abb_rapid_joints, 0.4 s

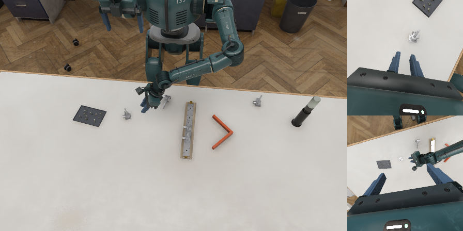R joints 128 25 -84 81 -57 116 -115, 402 -110 483, -1 0 -100, 0 100 0, 110. L joints 87 16 -103 88 86 -44 1, 492 -79 99, 17 -51 -85, -95 -30 -1, 26. Torso joints 356. Base. Camera 1078 169 1035, -51 -9 -86, -12 99 -3
T_ROB_R: MoveAbsJ [128.2,25.3,-83.6,80.7,-56.6,115.8,-114.5], vmax, fine, tool0;
T_ROB_R: g_MoveTo 110.0;
T_ROB_L: MoveAbsJ [86.7,16.3,-103.1,88.5,85.9,-43.6,0.8], vmax, fine, tool0;
T_ROB_L: g_MoveTo 25.9;
Set_torso [355.7];
Set_base [0.0,0.0,0.0];

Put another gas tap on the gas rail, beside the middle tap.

T_ROB_R: MoveAbsJ [127.8,25.6,-83.7,81.4,-56.8,115.3,-114.3], vmax, fine, tool0;
T_ROB_L: MoveAbsJ [81.8,9.5,-103.7,86.4,69.0,-34.1,19.1], vmax, fine, tool0;
Set_torso [359.5];
